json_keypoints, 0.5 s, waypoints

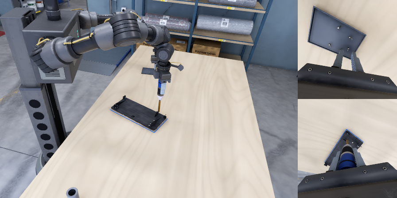R 583 -211 966, 0 0 -100, 17 -99 0, 35. L 643 317 790, 0 0 -100, 100 5 0, 25. Base. Camera 402 -1124 1575, 11 80 -59, 99 -9 6
{"right": {"points": [582.4, -211.6, 1086.0, 578.1, -183.8, 966.1, 587.5, -238.5, 965.9]}, "left": {"points": [642.8, 317.0, 909.8, 665.0, 318.4, 789.8, 620.4, 316.4, 789.8]}, "base": [0.0, 0.0, 0.000]}

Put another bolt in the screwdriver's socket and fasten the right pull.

{"right": {"points": [581.6, -212.0, 1079.4, 578.2, -189.2, 959.5, 585.9, -234.0, 959.3]}, "left": {"points": [642.7, 316.8, 905.7, 659.3, 317.9, 785.7, 626.1, 316.4, 785.7]}}
